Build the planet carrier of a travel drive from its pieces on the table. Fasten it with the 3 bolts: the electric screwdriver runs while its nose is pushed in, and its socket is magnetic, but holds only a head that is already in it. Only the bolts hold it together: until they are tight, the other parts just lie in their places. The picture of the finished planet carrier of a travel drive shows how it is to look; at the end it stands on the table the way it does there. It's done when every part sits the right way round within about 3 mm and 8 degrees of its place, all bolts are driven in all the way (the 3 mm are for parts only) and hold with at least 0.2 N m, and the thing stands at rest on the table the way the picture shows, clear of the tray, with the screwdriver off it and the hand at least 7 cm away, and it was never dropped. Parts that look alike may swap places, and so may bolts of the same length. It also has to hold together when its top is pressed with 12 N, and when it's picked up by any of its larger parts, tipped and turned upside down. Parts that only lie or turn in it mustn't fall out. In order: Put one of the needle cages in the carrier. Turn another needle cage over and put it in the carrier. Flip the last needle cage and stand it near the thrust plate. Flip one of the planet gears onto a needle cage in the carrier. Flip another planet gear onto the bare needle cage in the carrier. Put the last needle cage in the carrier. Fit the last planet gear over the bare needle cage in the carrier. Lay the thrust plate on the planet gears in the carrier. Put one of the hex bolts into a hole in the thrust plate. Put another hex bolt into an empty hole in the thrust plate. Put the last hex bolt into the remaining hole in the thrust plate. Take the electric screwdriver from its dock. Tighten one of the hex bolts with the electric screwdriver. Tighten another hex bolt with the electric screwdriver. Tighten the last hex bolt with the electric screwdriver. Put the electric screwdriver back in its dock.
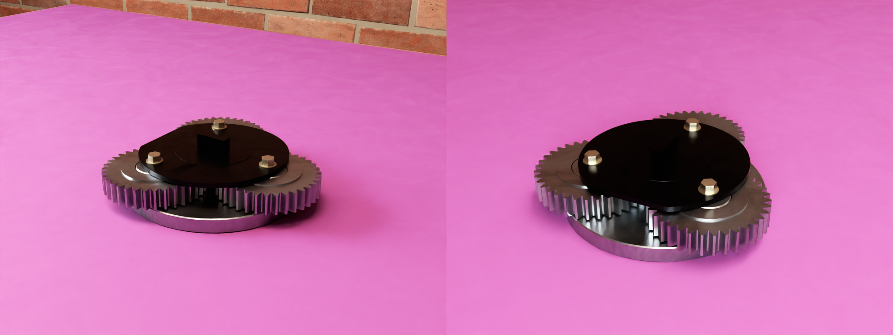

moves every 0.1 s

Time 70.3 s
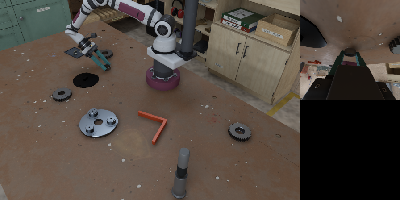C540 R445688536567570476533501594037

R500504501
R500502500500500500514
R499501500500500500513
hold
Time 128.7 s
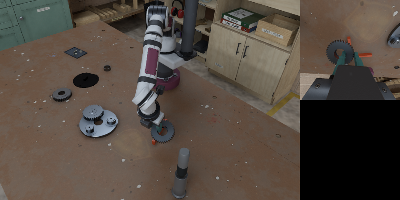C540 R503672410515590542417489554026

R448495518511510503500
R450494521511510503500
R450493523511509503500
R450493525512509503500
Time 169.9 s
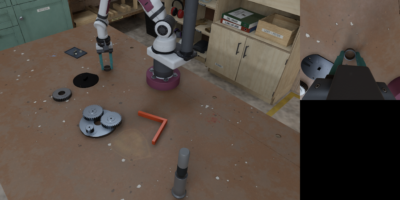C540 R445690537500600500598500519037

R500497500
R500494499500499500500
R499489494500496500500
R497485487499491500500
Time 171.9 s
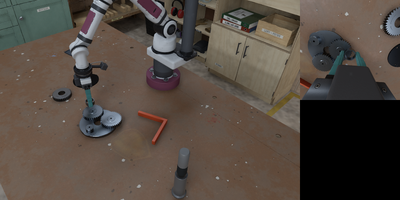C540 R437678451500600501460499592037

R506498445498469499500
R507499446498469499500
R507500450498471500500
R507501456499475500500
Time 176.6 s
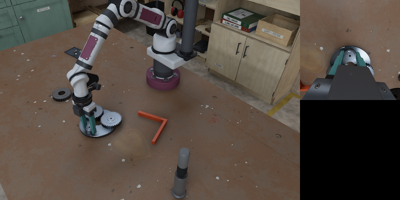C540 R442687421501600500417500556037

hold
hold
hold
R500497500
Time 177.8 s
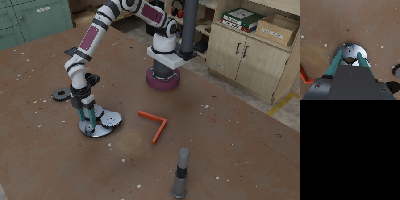C540 R442678422500600500417500556047

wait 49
R500500500500500500497
R497500503500501500500
R493500509500503500500
R486499517500507500500
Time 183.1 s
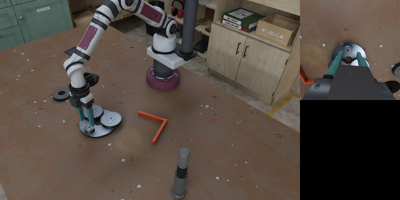C540 R440678424501600500419500559044

R479499524500511500500
R473500531500514500500
R470502536500516500500
R468501538500517501500
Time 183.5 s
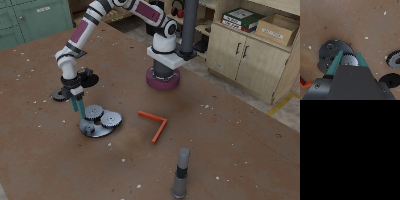C540 R430678435501600499430501572044

R467500538501518501500
R467500538501517500500
R468502539501517500500
R467503540501517501500
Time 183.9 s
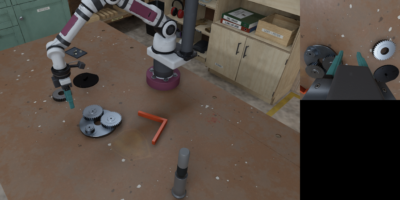C540 R417678451501600499450501586044

R465502541501518501500
R466501539500517501500
R470500535500516501500
R477502529501513501500
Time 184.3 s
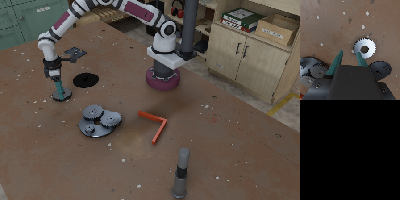C540 R402679469500600499474501597044

R484504522501509500500
R490505513501505500500
R495504506
hold
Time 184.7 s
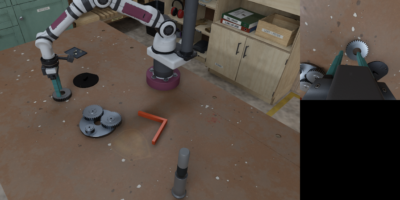C540 R399681474501600500481501598044

R500501500500500501500
R500500500
hold
hold
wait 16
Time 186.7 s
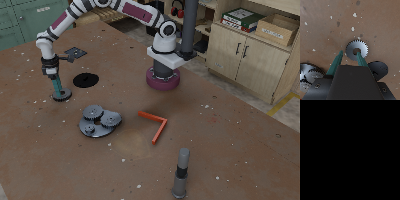C540 R399681474500600500481500598044

R500502499
R501504499
R501506499
R501508499
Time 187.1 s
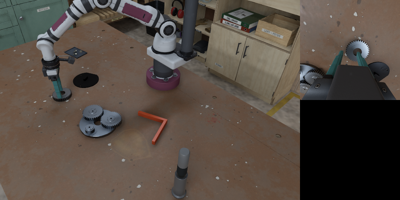C540 R399682474500600500481500598044

R501509500
R501510500
R500509500
R499508500
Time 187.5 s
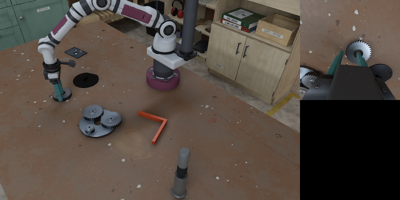C540 R399686473500600500481500598044

R500505500
R500503500
R500502500
R500501500
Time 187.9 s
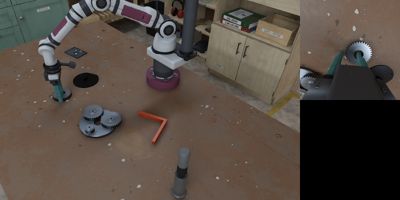C540 R399688473500600500481500598044

hold
R500500500500500500460
R500500500500500500460
R500500500500500500460
R500500500500500500468
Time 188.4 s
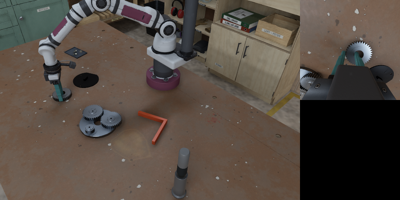C540 R399688473500600500480500598030

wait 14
R500499500
R500498501
R501492500
R502485498500499500500
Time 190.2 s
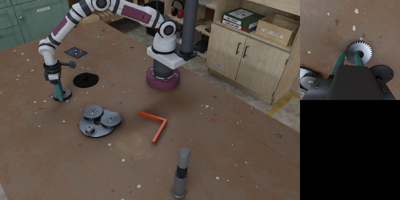C540 R400687473500600499481501598029

R508479492501494500500
R516479485501488500500
R524484477501480500500
R531489470500473500500
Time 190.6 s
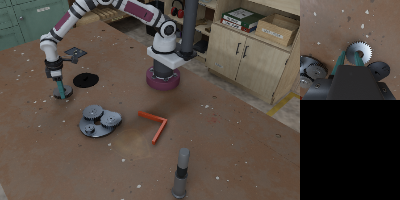C540 R406680468500600500465500594029

R537492466500469500500
R539493464501467499500
R539493463501466499500
R538493462500466499500
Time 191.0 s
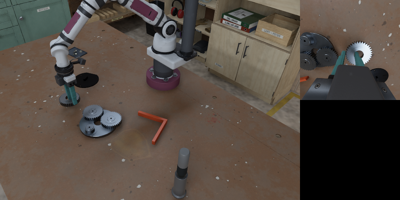C540 R421678453500600500427500568029

R538494462500466500500
R538495463500466500500
R537495464500466500500
R535495465500466500500
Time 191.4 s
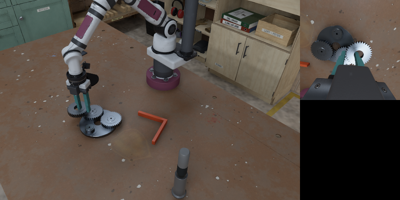C540 R436676437500600500404500526029

R532496467500469500500
R527496469500472500500
R520498476500479500500
R512501483500486500500
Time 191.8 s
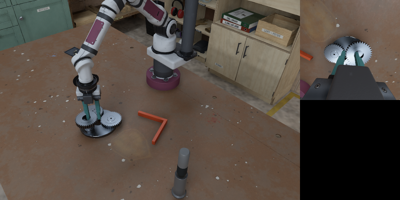C540 R448675425501600500401501487029

R506503491500493500500
R502502496
R499500499
hold
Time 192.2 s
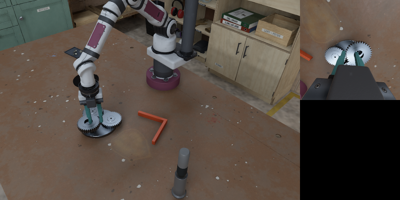C540 R449677423501600501402501481029

R499499500499500501500
hold
R500498500
hold
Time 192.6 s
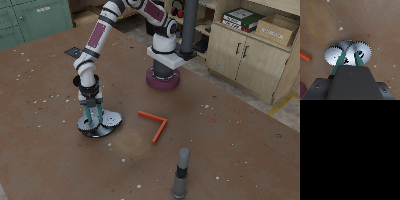C540 R449677423501600500402501481029

hold
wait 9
R499499500500500500500
R499501500501500497500
R498502499501500495500
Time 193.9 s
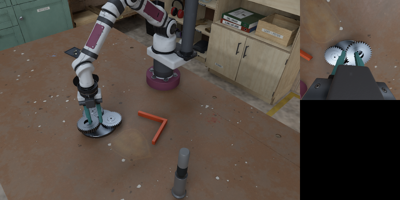C540 R449677423504600501402504481029

R498503499501500494500
R497502500501500495500
R498502500
R500502500
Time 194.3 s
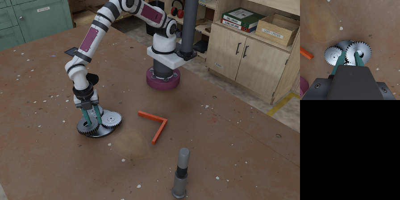C540 R448679423510599502402511481029

R501502499
R500502499
R500501499500500500500
hold
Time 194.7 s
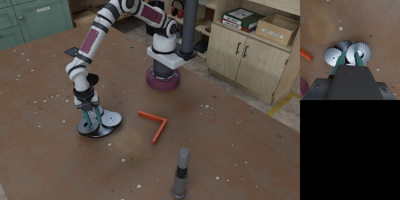C540 R448680422510599503402510481029

R502500500
R503500500
R503500500
R502499499
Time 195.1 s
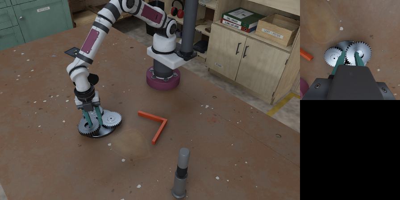C540 R449680423510599503402510481029

R502499500
R502499501
R502500502499500501500
R502500502499500502500
